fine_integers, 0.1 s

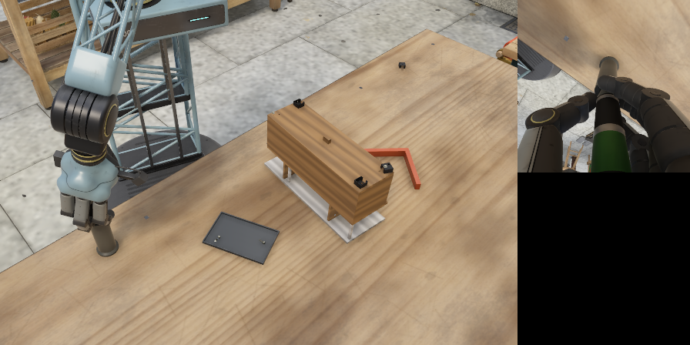R 652 -239 893, -19 -15 -97, 84 -54 -9, 26, tips 0 -21 175, 30 0 174, 0 29 178, -30 0 174. Base. Camera 1377 -184 1638, -65 28 -71, 39 92 0
65205,-23920,89272,26982,14914,-3761,2589,0,-2050,17494,3034,20,17407,0,2869,17816,-3034,46,17410,0,0,0

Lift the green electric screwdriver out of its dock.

65398,-23993,89561,26989,14921,-3764,1112,0,-516,16810,3034,-10,17395,0,1533,17482,-3034,16,17397,9,4,-3
